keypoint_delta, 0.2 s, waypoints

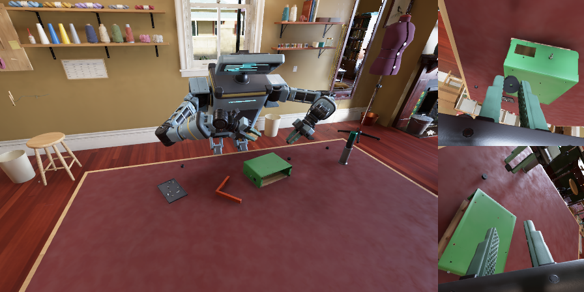R 180 453 858, 84 52 16, 54 -78 -32, 34. L 395 533 962, -65 75 -13, 31 10 -95, 20. Base. Camera 688, 0 51 86, 100 0 0

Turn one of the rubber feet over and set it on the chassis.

R460509503536455497513439512 L478489487462459496468461489 B500500500
